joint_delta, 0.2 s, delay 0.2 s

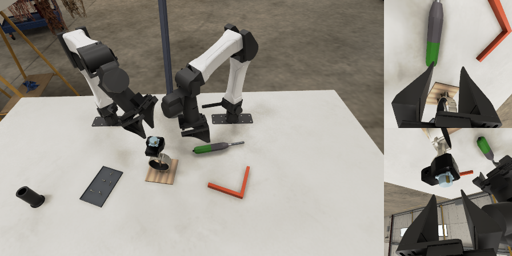R joints 39 2 81 60 73 -23, 334 -35 236, 26 59 -77, -92 39 -1, 45. L joints 50 -3 112 68 106 -30, 263 165 114, 25 13 -96, 95 16 27, 48. Camera 752 130 717, -66 -3 -75, 0 100 -3

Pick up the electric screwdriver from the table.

L415525545520429436499
